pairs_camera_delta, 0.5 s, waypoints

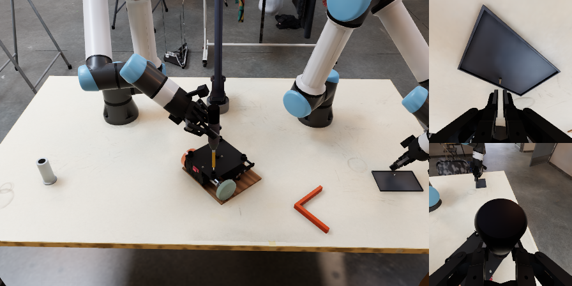R -6 -41 1046, 76 58 29, -19 64 -75, 33. L 642 77 1272, -23 48 84, -82 37 -44, 8. Camera 937, 0 -76 -65

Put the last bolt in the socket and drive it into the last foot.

R: position x=+0 y=-1 z=-1 rotation rx=-0.2 ry=+0.0 rz=+0.1 grip=-10 | L: position x=-1 y=+8 z=+8 rotation rx=+0.0 ry=+1.7 rz=+1.5 grip=+1
